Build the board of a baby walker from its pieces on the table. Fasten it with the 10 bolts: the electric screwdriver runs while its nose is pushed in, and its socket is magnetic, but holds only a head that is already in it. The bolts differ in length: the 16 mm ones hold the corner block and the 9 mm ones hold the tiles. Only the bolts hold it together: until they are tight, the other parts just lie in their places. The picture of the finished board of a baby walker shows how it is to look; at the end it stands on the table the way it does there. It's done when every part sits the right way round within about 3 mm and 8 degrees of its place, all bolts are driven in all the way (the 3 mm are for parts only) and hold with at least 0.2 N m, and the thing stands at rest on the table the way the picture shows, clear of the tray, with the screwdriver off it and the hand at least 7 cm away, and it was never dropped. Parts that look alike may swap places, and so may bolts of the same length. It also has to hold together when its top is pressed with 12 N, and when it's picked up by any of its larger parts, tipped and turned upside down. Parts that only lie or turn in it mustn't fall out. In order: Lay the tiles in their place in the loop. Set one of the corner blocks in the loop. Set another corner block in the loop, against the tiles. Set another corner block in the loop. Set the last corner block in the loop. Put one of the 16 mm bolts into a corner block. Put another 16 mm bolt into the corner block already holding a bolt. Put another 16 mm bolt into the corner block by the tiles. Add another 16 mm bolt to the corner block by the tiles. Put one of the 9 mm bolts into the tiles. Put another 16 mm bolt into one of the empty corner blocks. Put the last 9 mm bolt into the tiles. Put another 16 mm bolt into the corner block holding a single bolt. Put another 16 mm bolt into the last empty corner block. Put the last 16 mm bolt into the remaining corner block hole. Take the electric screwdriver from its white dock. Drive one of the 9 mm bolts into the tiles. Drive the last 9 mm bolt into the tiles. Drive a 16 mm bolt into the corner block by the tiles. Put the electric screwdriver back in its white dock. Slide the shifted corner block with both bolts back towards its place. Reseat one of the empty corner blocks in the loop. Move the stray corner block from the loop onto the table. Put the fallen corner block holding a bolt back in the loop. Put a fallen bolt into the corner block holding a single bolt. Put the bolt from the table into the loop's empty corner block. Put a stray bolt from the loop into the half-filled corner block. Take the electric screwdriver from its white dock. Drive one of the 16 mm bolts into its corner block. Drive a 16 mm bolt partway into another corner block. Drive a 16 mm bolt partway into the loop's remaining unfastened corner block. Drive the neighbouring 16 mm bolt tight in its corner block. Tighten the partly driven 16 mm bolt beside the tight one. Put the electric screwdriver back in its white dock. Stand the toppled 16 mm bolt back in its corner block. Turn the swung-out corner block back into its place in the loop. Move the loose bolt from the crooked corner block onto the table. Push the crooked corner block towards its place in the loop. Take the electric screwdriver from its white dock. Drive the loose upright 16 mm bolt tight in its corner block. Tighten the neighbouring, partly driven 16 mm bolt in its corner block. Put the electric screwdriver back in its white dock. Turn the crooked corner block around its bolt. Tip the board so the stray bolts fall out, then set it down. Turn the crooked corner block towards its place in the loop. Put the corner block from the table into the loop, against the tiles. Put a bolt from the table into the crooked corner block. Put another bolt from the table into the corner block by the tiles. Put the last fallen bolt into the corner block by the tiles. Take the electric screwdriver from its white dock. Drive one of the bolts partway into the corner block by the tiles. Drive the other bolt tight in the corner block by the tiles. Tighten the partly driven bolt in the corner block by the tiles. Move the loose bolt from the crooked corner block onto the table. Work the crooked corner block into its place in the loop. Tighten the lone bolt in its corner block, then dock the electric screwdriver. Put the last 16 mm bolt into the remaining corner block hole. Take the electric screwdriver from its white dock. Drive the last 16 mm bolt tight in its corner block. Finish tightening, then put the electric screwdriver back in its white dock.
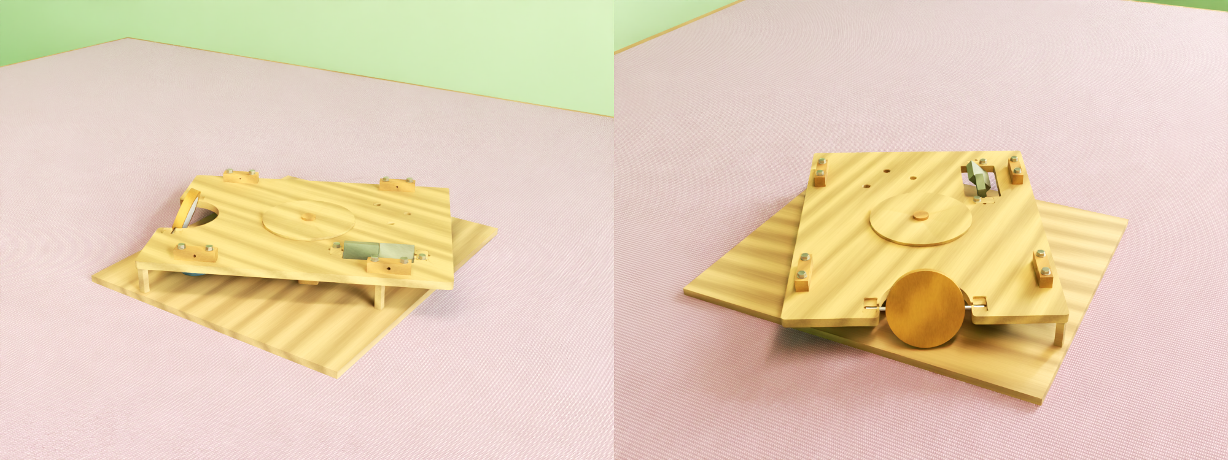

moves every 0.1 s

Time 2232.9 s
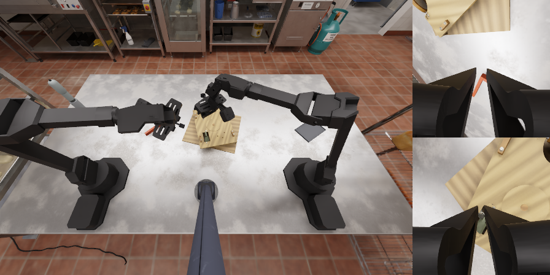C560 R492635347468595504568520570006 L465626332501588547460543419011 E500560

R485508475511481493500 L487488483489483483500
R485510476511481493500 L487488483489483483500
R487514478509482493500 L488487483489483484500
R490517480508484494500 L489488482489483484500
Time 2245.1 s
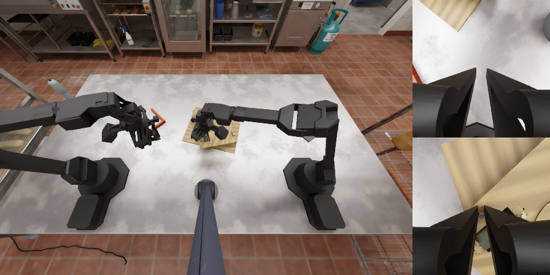C560 R488655335479597510545500590006 L454619311527596510536499407011 E500560

R499492501501500502505 L499496506502500499500
R498487502501500503500 L498499512503500502500
L493502523506499505500
R497483503 L488507533508499509500
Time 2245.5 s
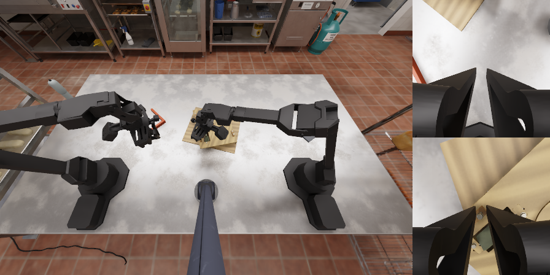C560 R488655335480597510545500590011 L453620314524596512536502407011 E500560

R496474503502500504500 L481508544510499512500
R496463504502500505500 L476509551511499515500
R500452508502501506500 L472510554511498517500
R507443515502502506500 L470510555510498518500
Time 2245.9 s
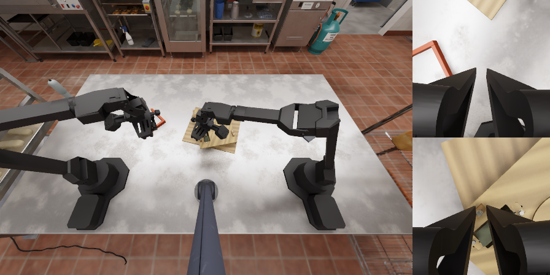C560 R488653335480597510544500590011 L445625328508597522535518408011 E500560

R522447526502505505500 L467508554509499519500
R536456536502507503519 L464505553508499519540
R546465543502508503500 L460504551507499520540
R551471544502509502500 L457503549506499520540
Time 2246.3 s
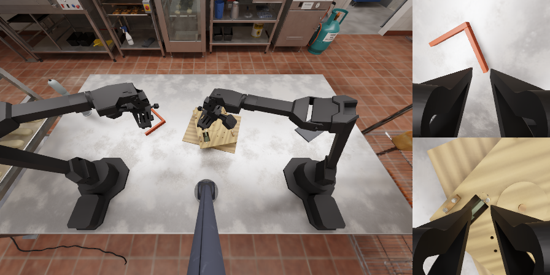C560 R497643344480597512549499587024 L434629344486595529530532410023 E500560

R553473542502509503500 L454503547505499521533
R553473539502509503500 L452502546504498521500
R555474536502509503500 L451500543503498522500
R557475534502509503500 L449498540502498522500
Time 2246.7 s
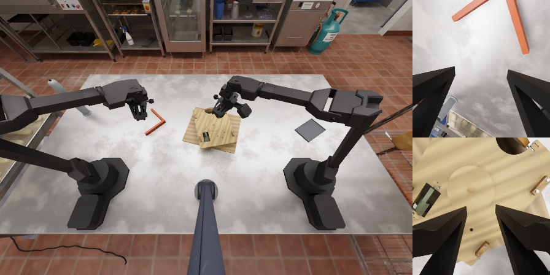C560 R515640357482597514558499582030 L418632357464588532522541411056 E500560

R559476529502509503500 L447496538501499522500
R560477525503509502500 L445495536499499523500
R561479521503510502500 L442495534498499523500
R560481518503510502500 L441494532497498523500
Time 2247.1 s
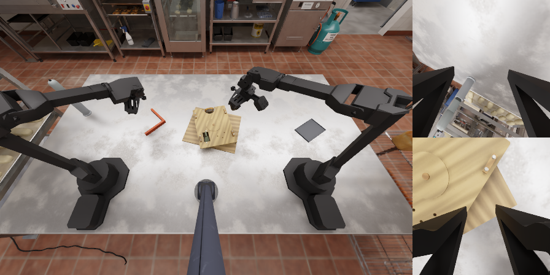C560 R534636366484597516566498575030 L401632368442576529511543410056 E500560

R558484515502509502500 L441493529496498522500
R553486511502508502500 L442491527495498522500
R541487507502506502500 L444491524494498522500
R529488504503505502500 L445491522493497522500
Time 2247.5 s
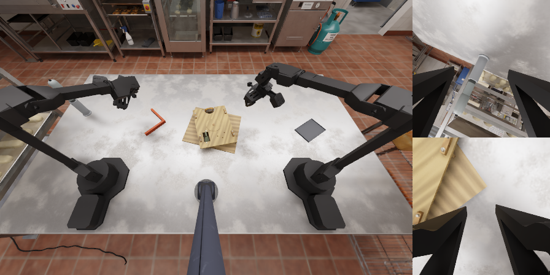C560 R552635370486598517573498569030 L382632376425562523503538407056 E500560

R515488502 L445491519492497521500
R507489501 L444490516491497521500
L443490513490497520500
L443490512489497520500
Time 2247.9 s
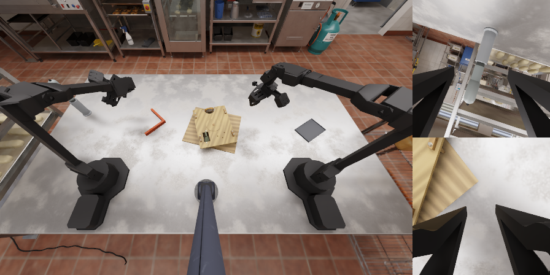C560 R556635370487598518574498567030 L364631380412545514498526403056 E500560

L443490510488497520500
L442491508488497519500
L440494505488497517500
L439496503490497514500
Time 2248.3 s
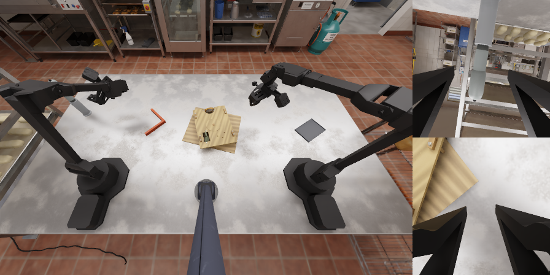C560 R556635370487598518574498567030 L346630382404528506497510401056 E500560

L444499502493498510500
L452500501496500506500
L465501502
L476500502
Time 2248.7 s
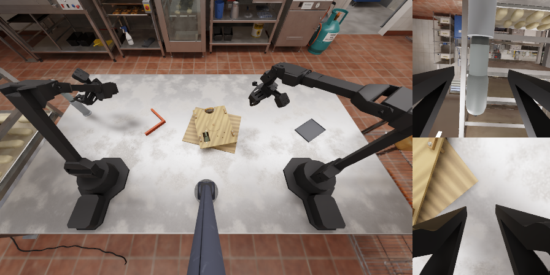C560 R556635370487598518574498567030 L329631382402520502499503400056 E500560

L486499502500501501500
hold
hold
hold
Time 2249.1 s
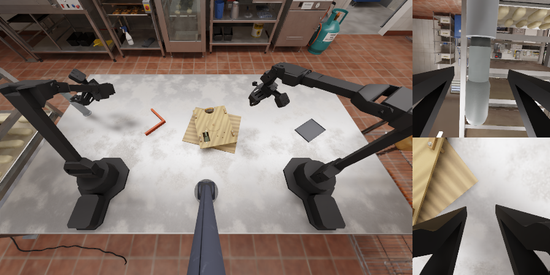C560 R556635370487598518574498567030 L326632382402520502499503400056 E500560

hold
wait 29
L499496501501500501488
L495496502
L490496503502500501500
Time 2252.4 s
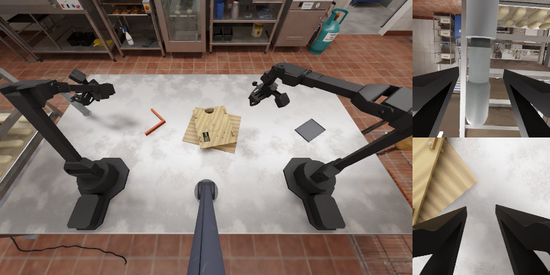C560 R556635370487598518574498567030 L326632382402520502499502400044 E500560

L480497504
L471499504
L468499505
L472499505
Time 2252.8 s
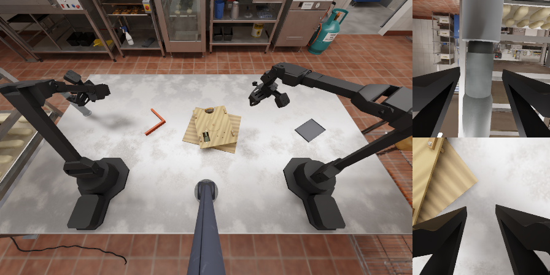C560 R556635370487598518574498567030 L318633382402520501499502400044 E500560

L479497506
L485496506
L490495506
hold
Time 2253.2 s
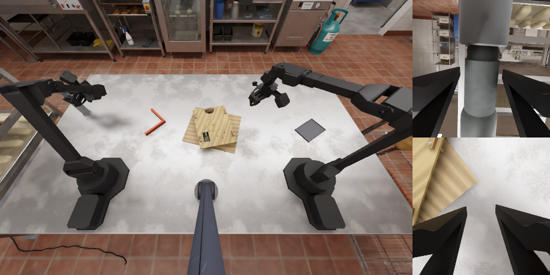C560 R556635370487598518574498567030 L313634382402520501499502400044 E500560

hold
L498493504502501501460
L498493504502501501460
L498493504502500501460
